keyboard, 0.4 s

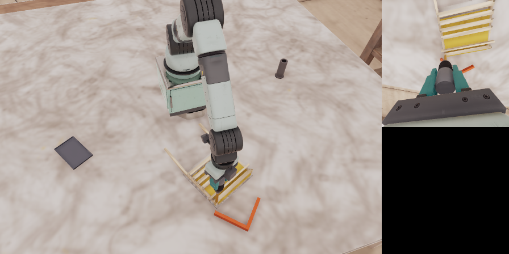R 92 816 427, 1 100 0, 74 0 67, 36. Camera 1010, 0 78 62, 100 0 0

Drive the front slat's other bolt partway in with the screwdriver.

> a16 w19 k7 l6 x36
